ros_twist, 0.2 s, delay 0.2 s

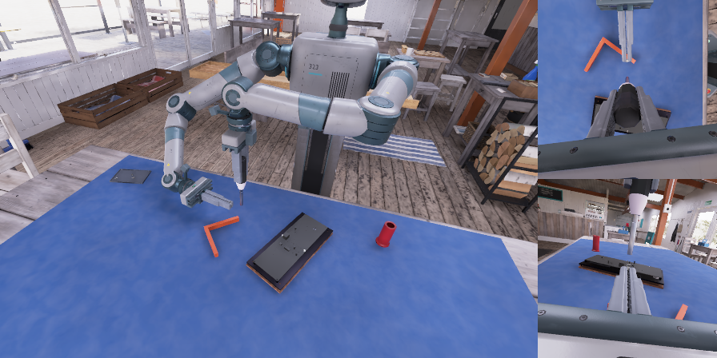R 516 -249 94, 17 99 -1, 99 -17 0, 2. L 525 -194 247, 1 0 -100, -100 6 -1, 32. Base. Camera 1121 57 726, -77 -20 -61, -29 96 4

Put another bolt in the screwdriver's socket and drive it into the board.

right_twist: {linear: {x: 0.010, y: 0.037, z: -0.002}, angular: {x: 0.01, y: 0.01, z: 0.01}}
right_gripper: {position: 0.005}
left_twist: {linear: {x: 0.000, y: 0.000, z: 0.000}, angular: {x: 0.00, y: 0.00, z: 0.00}}
left_gripper: {position: 0.022}
cmd_vel: {linear: {x: 0.000, y: 0.000}, angular: {z: 0.00}}
